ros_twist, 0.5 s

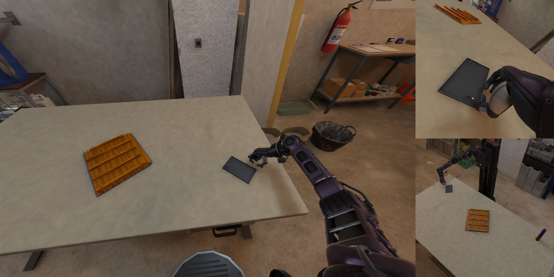R 506 -277 42, -20 21 -96, 73 69 0, 6, tips 15 27 91, 15 53 92, 6 37 63, -8 34 55, -18 33 50. Base. Head -5 45. Camera 131 -11 631, 70 -6 -71, -9 -100 0

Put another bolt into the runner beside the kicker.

twist: {linear: {x: -0.005, y: -0.003, z: -0.039}, angular: {x: 0.03, y: 0.02, z: 0.00}}
gripper: {position: 0.006}
thumb: {thumb_x: 0.000, thumb_y: 0.000, thumb_z: 0.000}
index: {index_x: 0.000, index_y: 0.000, index_z: 0.000}
middle: {middle_x: 0.000, middle_y: 0.000, middle_z: 0.000}
ring: {ring_x: 0.000, ring_y: 0.000, ring_z: 0.000}
little: {little_x: 0.000, little_y: 0.000, little_z: 0.000}
cmd_vel: {linear: {x: 0.000, y: 0.000}, angular: {z: 0.000}}
head: {pan: 0.00, tilt: 0.00}
